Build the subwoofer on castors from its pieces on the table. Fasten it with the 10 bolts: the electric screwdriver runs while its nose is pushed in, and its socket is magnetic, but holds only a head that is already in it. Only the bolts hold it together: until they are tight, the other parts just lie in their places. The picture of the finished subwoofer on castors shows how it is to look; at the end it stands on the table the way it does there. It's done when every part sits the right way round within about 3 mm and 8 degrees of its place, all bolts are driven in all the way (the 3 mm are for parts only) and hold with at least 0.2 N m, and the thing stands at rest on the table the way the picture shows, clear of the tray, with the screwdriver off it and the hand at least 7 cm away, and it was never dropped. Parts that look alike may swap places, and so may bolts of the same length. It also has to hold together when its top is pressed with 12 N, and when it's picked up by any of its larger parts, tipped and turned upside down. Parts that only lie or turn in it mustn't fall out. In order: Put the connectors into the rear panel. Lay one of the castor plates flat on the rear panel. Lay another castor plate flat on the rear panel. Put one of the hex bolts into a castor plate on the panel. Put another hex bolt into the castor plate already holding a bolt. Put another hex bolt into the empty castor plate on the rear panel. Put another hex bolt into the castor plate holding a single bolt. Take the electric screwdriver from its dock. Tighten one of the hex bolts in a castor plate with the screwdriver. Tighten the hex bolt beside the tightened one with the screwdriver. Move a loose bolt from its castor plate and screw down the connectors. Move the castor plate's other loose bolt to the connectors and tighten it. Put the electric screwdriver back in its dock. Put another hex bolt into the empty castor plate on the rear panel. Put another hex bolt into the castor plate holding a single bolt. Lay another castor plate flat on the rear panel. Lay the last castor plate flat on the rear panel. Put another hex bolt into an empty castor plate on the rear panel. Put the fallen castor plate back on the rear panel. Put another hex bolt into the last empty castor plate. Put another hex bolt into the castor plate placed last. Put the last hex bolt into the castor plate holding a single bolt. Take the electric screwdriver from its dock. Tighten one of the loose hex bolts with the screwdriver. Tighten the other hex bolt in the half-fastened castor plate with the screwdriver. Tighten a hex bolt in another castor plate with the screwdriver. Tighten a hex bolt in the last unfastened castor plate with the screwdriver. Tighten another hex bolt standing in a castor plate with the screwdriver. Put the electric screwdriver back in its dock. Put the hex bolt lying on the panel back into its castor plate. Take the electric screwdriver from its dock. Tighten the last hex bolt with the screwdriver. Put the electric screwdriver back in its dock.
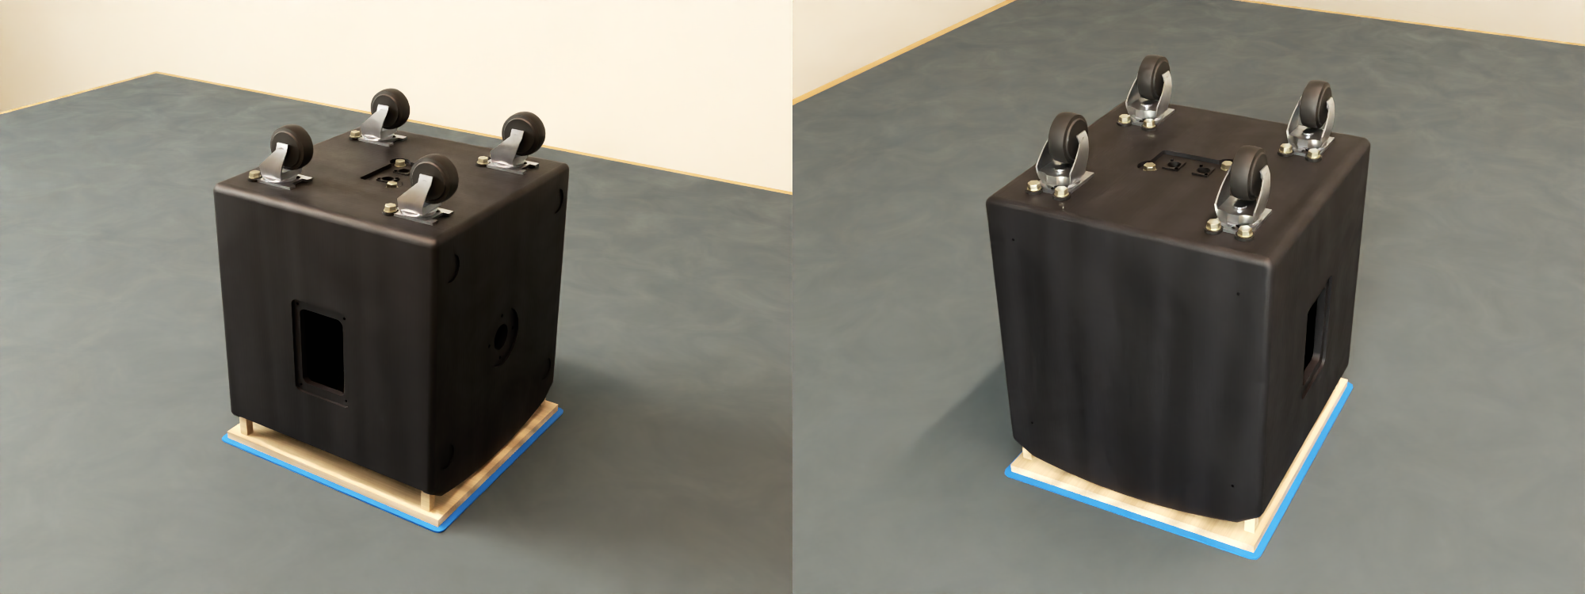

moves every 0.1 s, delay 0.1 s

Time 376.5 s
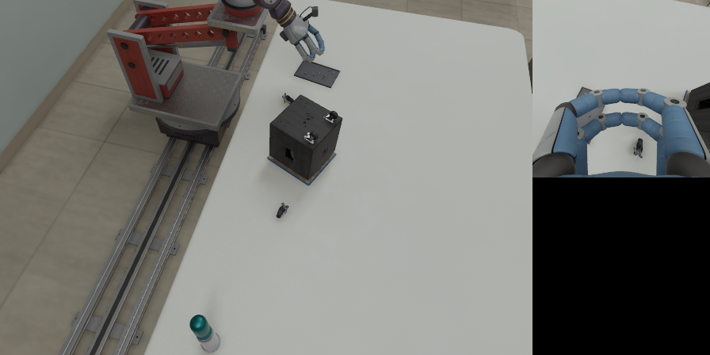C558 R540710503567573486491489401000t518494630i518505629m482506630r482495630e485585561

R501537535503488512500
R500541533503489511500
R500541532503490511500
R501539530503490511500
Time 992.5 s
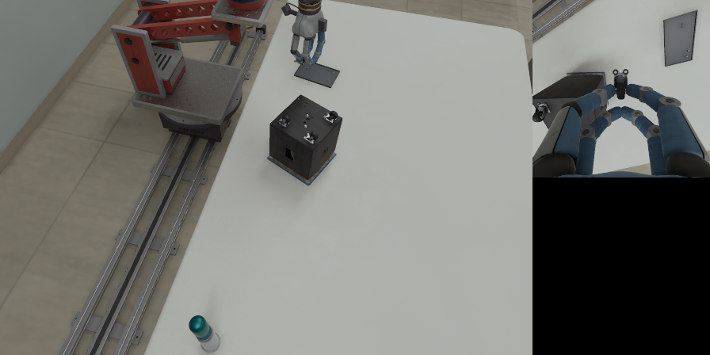C558 R529693475506600494562501578013t519486646i518514646m482505645r482495645e495592560

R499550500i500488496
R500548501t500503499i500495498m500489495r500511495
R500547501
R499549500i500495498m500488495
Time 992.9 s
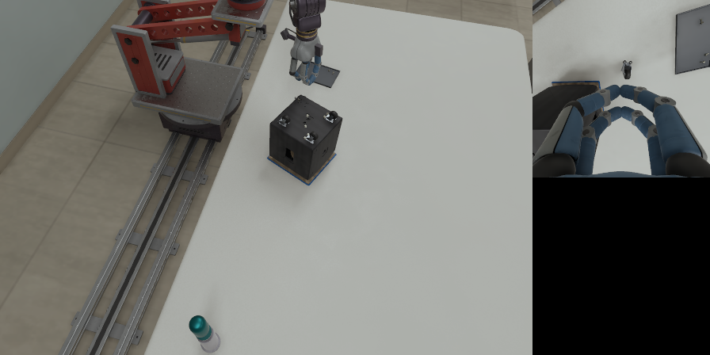C558 R529714476506600494562501578000t519492644i518505643m482505645r482495645e498598552

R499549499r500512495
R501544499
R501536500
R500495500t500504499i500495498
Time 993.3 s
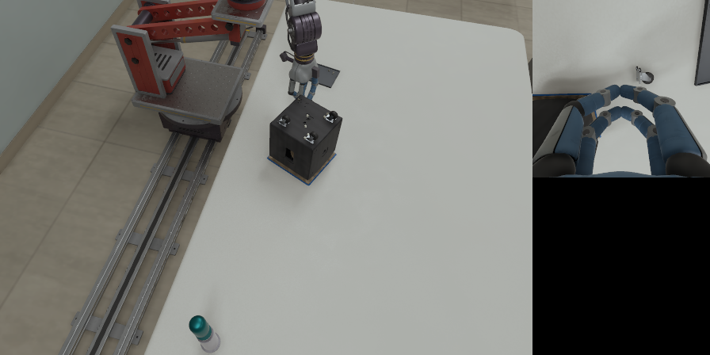C558 R529733475506600495562500578000t519492644i518505643m482504646r482495646e501606543

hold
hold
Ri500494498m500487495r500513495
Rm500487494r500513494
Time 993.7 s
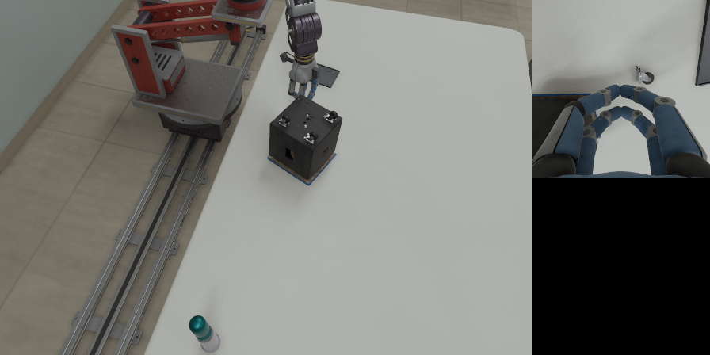C558 R529732475506600494562501578000t519493644i518505643m482504646r482495646e501605544

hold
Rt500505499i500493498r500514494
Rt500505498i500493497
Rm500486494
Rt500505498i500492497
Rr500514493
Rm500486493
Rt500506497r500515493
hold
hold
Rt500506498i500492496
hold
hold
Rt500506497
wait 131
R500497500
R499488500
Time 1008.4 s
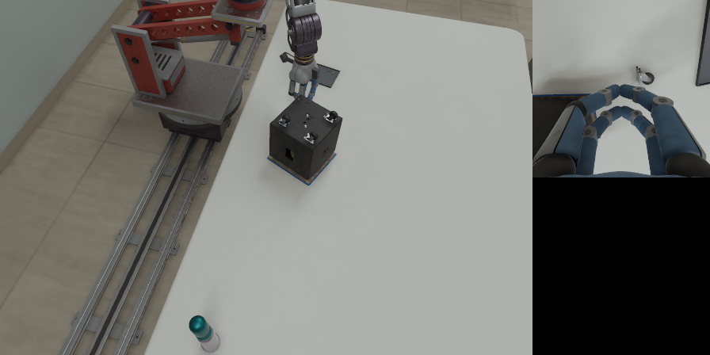C558 R529732475506600494562501578000t519493645i518505644m482504647r482495647e501605544

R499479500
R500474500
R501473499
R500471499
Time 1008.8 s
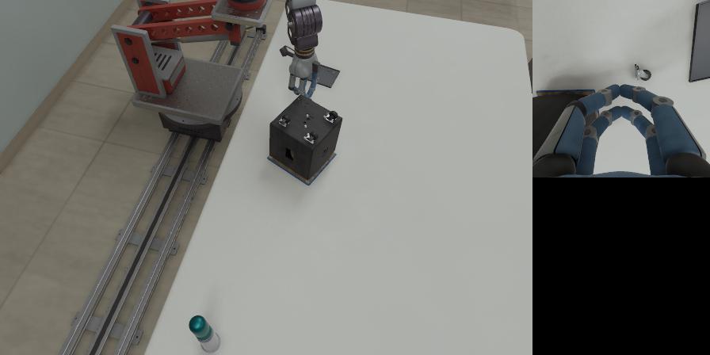C558 R528725475506600494562501578000t519493645i518505644m482504647r482495647e500602547

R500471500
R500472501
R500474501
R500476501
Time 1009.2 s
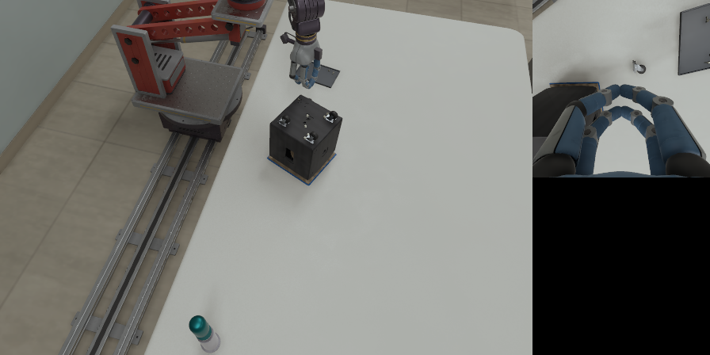C558 R528713475506600494562501578000t519493645i518505644m482504647r482495647e498597553

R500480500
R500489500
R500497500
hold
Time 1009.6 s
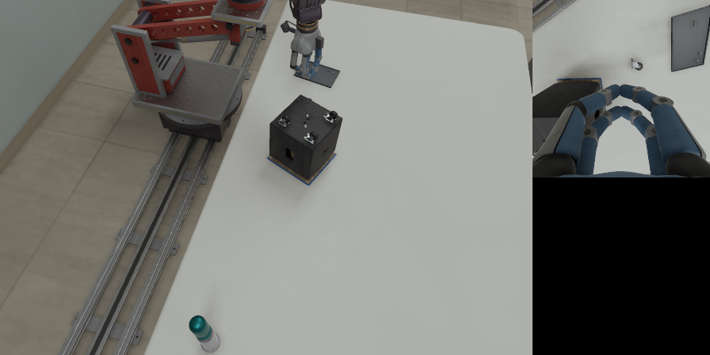C558 R528705476506600494562501578000t519493645i518505644m482504647r482495647e497595556

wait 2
Rt500505498i500493497m500488494r500513494
Rt500493503i500506503m500502501r500499501
Rt500471508i500527507m500530507r500470507
Rt500448505i500553506m500548505r500448504
Rt500445499i500560500m500555501r500446501
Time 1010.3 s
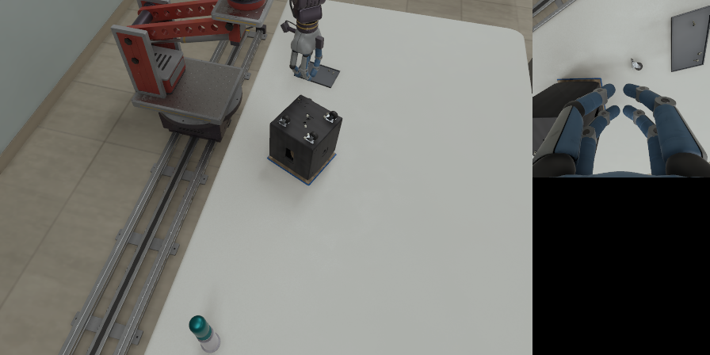C558 R528705476506600494562501578026t519476651i518518650m482517651r482482652e497595556

Rt500465495i500539497m500540496r500461496
Rt500481495i500525494m500529493r500473493
Rt500491497m500516495r500485495
Rr500491497
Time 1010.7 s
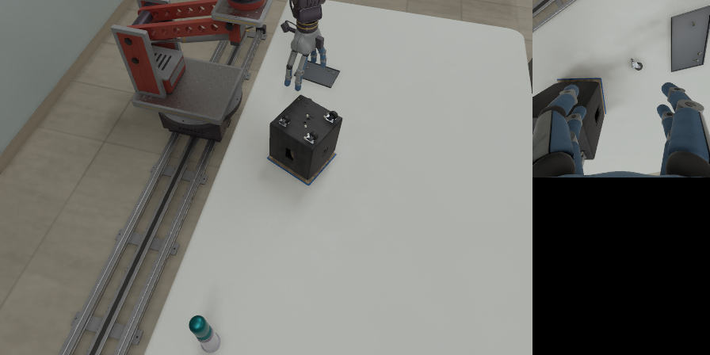C558 R528705476506600494562501578124t519429648i518569648m482568649r482432649e497595556

Rt500497499
Rt500498500
Rt500499500i500501500
Rt500501500
R500500500500501500500
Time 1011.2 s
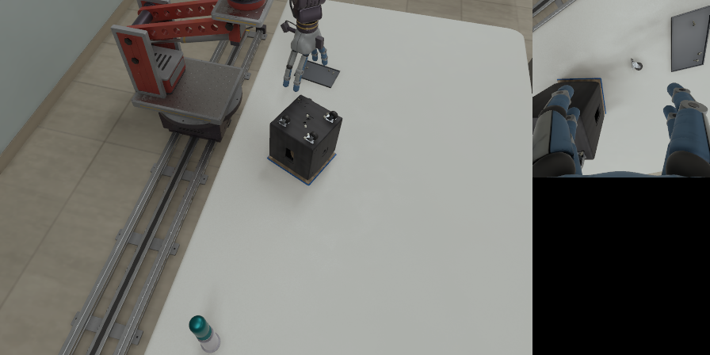C558 R528705476506600494562501578126t519425647i518574647m482574647r482426647e497595556

R500499499500505500500
R500499499501510499500t500503500i500497500m500498500r500503500
R500498498501517499500t500506500i500494500m500494500r500506500
R500498497501523498500t500509500i500491500m500491500r500509500
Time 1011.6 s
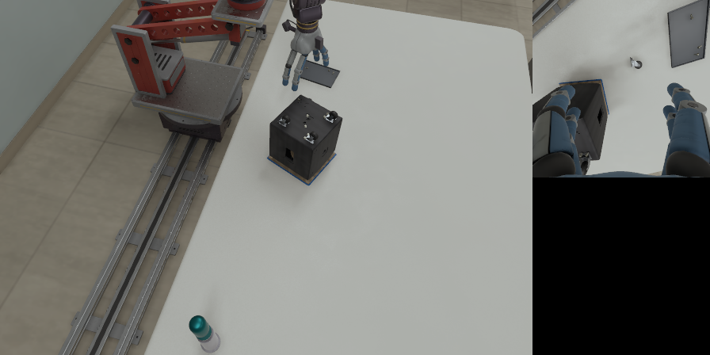C558 R528705475506600494570500571126t519428647i518572647m482572647r482428647e497595556

R502497497500527498500t500510500i500490500m500490500r500510500
R502497496500529498500t500510500i500490500m500490500r500510500
R503497494501531498500t500507500i500489500m500489500r500511500
R502498493501533497500t500506500i500489500m500489500r500511500
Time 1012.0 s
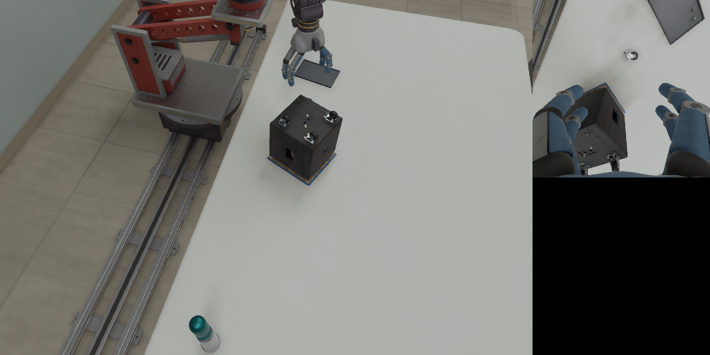C558 R529703474507599492592497539104t519440647i518560647m482560647r482440647e497595556

R502498493501534497500t500505500i500489500m500489500r500511500
R502497493501533497500t500506500i500489500m500489500r500511500
R502497492501533497500t500507500i500489495m500489495r500511495
R503497492501533496500t500508500i500489491m500489491r500511491
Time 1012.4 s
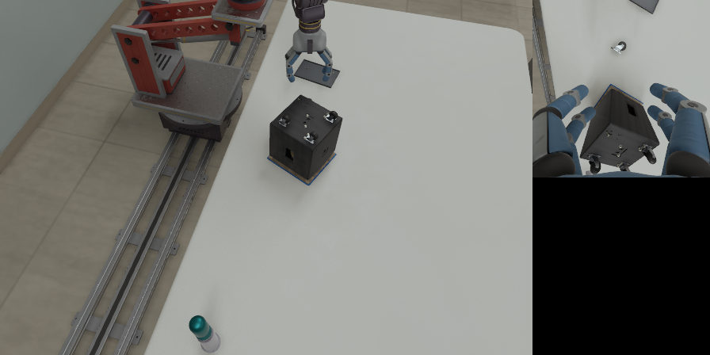C558 R530702471507599490599492491084t519447647i518547647m482547647r482453647e497596555

R503497492500533496500t500508499i500489487m500489487r500511487
R502496491500533496500t500509496i500490488m500490488r500510488
R501496491501532496500t500509492i500490492m500490492r500510492
R501497490501531496500t500509489i500490496m500490496r500510496
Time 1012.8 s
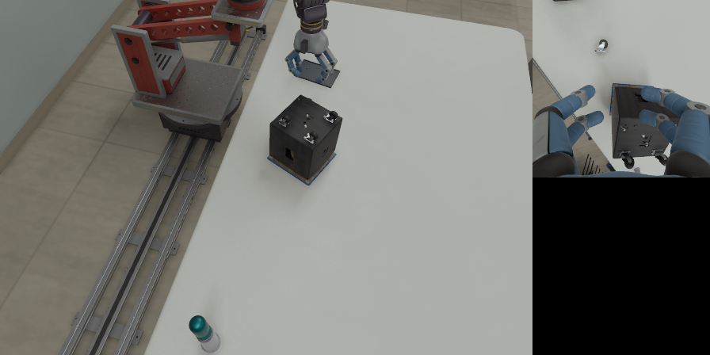C558 R531701467507599488583487446058t519458644i518532633m482532633r482468633e498596554

R501497489501531496500t500509488i500490499m500491499r500510499
R500497488501532496500t500510491i500490499m500490499r500510499
R499498488501533496500t500509496i500489500m500489500r500510500
R499497488500533495500t500507499i500489500m500489500r500511500
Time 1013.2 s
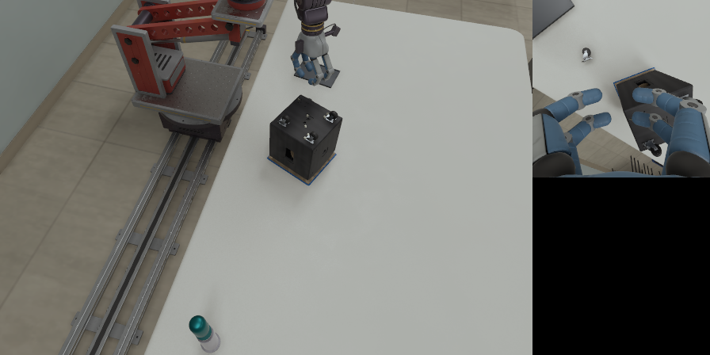C558 R531700462507599486550485415035t519470631i518521631m482521631r482479631e498598552

R499496489500533495500t500506500i500495500m500495500r500505500
R499496488501533495500t500506500i500496500m500496500r500505500
R498497488501531495500t500508500m500498500
R496497488500530495500t500509500i500498500
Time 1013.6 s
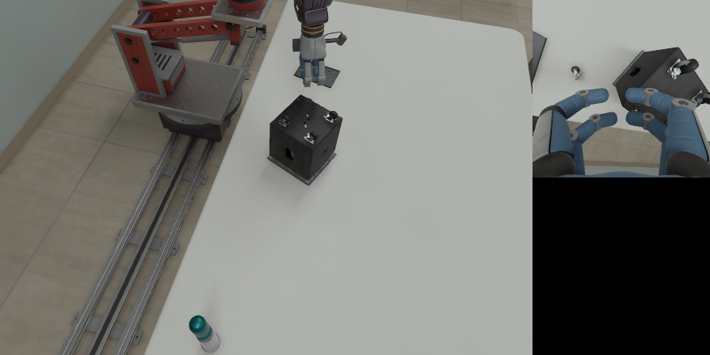C558 R531698457507598484504484401019t519478631i518513631m482513631r482487631e498599550

R496496488500531495500
R496496487501532494500t500505500
R495496487501533494500t500501499i500497499m500497499r500503499
R493497488501533494500t500503497i500493496m500493496r500507496
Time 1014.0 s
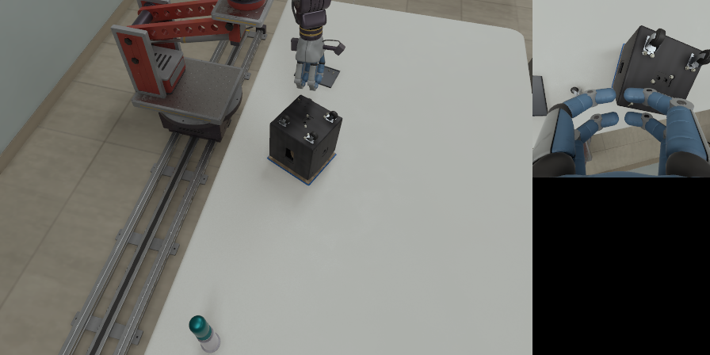C558 R529696452507598482459486410009t519487631i518512631m482512631r482489631e498601547

R493497488501533494500t500502500i500501500m500501500r500499500
R493497487500533494500i500502501m500502501r500498501
R493497488500532494500r500496502
R492499491500530494500
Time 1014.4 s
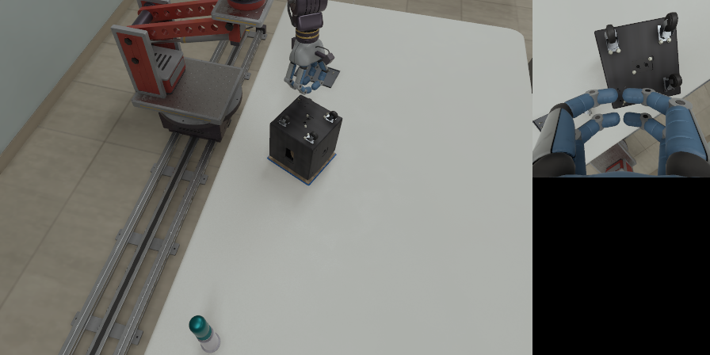C558 R526695447506598479421492439006t519489631i518510630m482511630r482490630e497603545

R493502494500524495500
R496506496500517496500
R498510497501510498500
R499511498500506499500
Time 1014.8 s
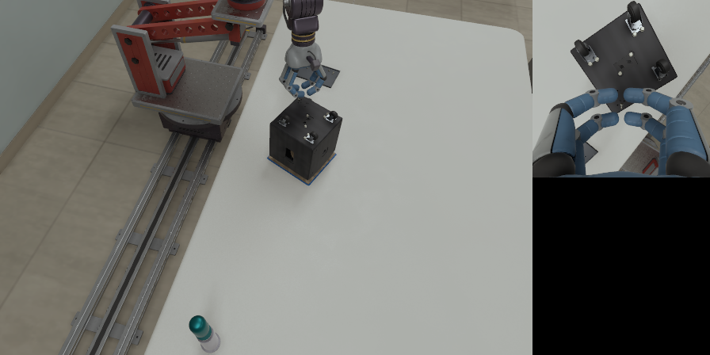C558 R524697444506597478406499466006t519489631i518511631m482511631r482489631e496604544

R500510499
R500506500
hold
hold
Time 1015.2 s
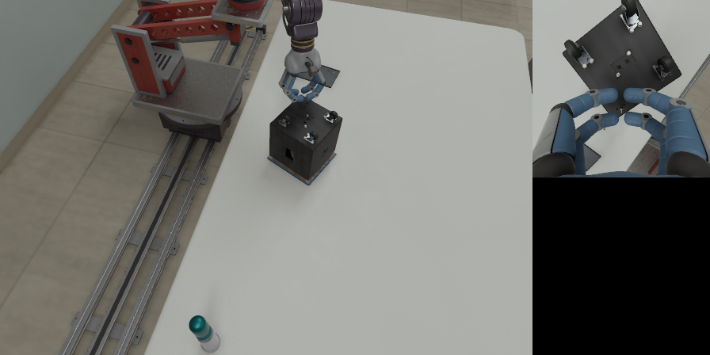C558 R524700444506597478405499470006t519489631i518511631m482511631r482489631e496605542

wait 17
R500501500
R500506500501500500500
R500511500
R500513500
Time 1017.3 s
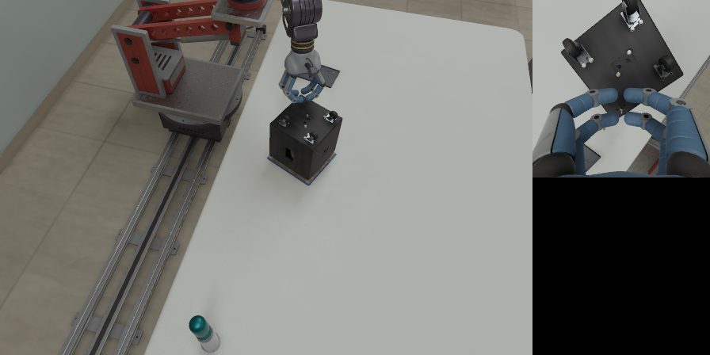C558 R524702444506597478405499470006t519489631i518511631m482511631r482489631e496605542

R500512500500500499500
R500510500
R500507500
R500505500
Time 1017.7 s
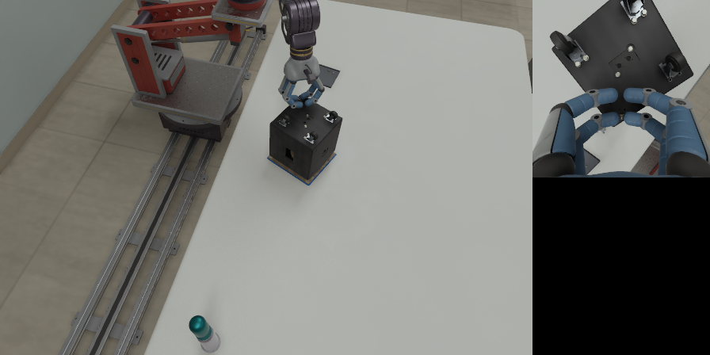C558 R524706444507597479405500470006t519489631i518511631m482511631r482489631e496607540

R500503500
hold
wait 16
R499500500500502500500
R499500500500506500500
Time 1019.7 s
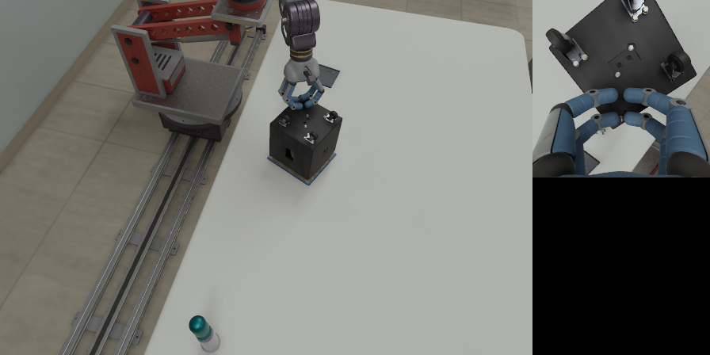C558 R524707444507597478405500470006t519489631i518511631m482511631r482489631e496607540

R499500500499506500500
hold
R499500501500501500500
hold
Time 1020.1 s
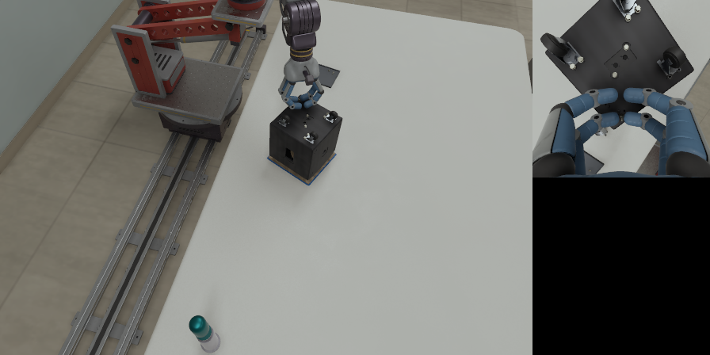C558 R523707444506597477403500476006t519489631i518511631m482511631r482489631e497607540

R500500500
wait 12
Rt500504499i500497500m500497500r500503500
Rt500506499i500495500m500495500r500505500
Rm500495500r500505500
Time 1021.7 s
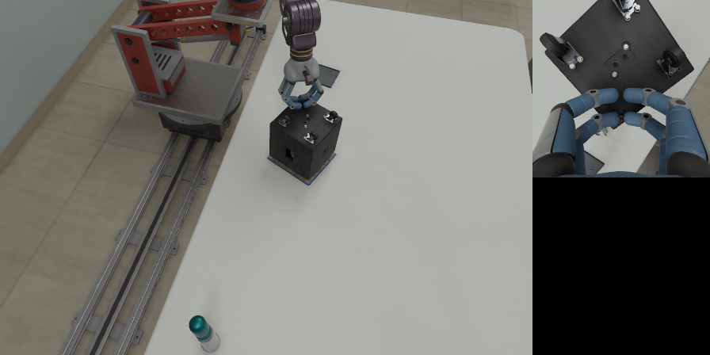C558 R523707444505597478403500476004t519491631i518510631m482510631r482490631e497607540

Rt500504500i500495500m500499500r500501500
Rt500499499i500499498m500498498r500502498
Rt500499499i500499498r500502498
hold
